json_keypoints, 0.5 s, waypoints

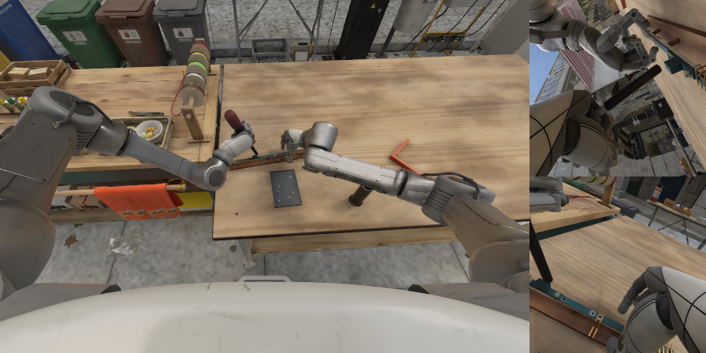R 637 -76 26, -6 26 -96, 98 21 0, 21, tips 15 25 122, 17 77 123, 6 47 80, -11 43 71. L 672 83 142, 99 13 -7, -15 96 -23, 0, tips 23 -67 113, 22 -45 68, 6 -43 69, -11 -40 64. Base. Head 0 58. Camera 126 0 684, 53 0 -85, 0 -100 0
{"right": {"points": [643.9, -106.7, 141.2, 616.6, -80.3, 25.6, 656.8, -71.5, 25.4], "thumb": [15.4, 24.6, 122.0], "index": [17.0, 77.0, 123.4], "middle": [6.4, 46.9, 80.0], "ring": [-10.8, 43.3, 71.1]}, "left": {"points": [553.5, 67.4, 151.3, 670.7, 92.8, 140.0, 673.6, 73.6, 144.7], "thumb": [23.1, -66.7, 113.5], "index": [22.1, -45.0, 68.4], "middle": [5.8, -43.0, 69.3], "ring": [-10.8, -39.7, 64.0]}, "base": [0.0, 0.0, 0.000], "head": [0.000, 1.013]}

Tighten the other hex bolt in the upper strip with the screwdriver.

{"right": {"points": [644.0, -107.3, 141.7, 616.9, -80.7, 26.0, 656.7, -72.0, 25.9], "thumb": [15.2, 24.6, 122.0], "middle": [6.2, 47.0, 80.2], "ring": [-10.8, 42.9, 70.8]}, "left": {"points": [555.0, 62.8, 154.9, 671.5, 91.1, 143.6, 674.4, 71.5, 141.6], "thumb": [23.8, -69.8, 111.7], "index": [21.9, -46.2, 65.4], "middle": [5.3, -50.9, 65.1], "ring": [-11.5, -46.7, 57.8]}, "base": [-0.3, 0.1, 0.000]}
